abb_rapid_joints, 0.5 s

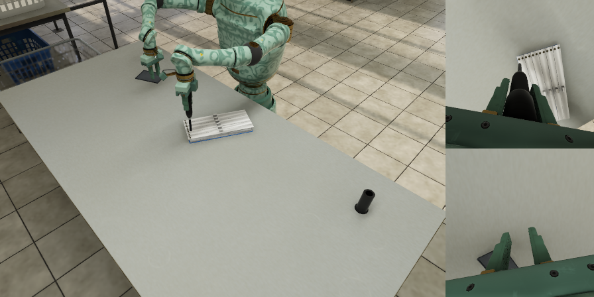R joints 117 32 -112 88 -104 90 -74, 569 -177 120, 0 1 -100, 98 18 0, 30. L joints 106 21 -77 45 126 -127 10, 676 241 208, 1 1 -100, -84 -54 -1, 34. Torso joints 225. Base. Camera 1275 1100 965, -48 -53 -70, -73 68 -1
T_ROB_R: MoveAbsJ [116.6,31.7,-112.2,88.3,-104.2,89.8,-73.6], vmax, fine, tool0;
T_ROB_R: g_MoveTo 29.7;
T_ROB_L: MoveAbsJ [105.8,21.0,-76.8,44.6,126.1,-126.6,10.4], vmax, fine, tool0;
T_ROB_L: g_MoveTo 34.3;
Set_torso [224.6];
Set_base [0.0,0.0,0.0];

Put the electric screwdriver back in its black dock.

T_ROB_R: MoveAbsJ [116.6,31.5,-112.2,88.3,-104.3,89.8,-73.5], vmax, fine, tool0;
T_ROB_L: MoveAbsJ [105.9,21.1,-76.7,44.5,126.2,-126.8,10.4], vmax, fine, tool0;
T_ROB_L: g_MoveTo 24.4;
Set_base [-0.1,106.9,0.0];
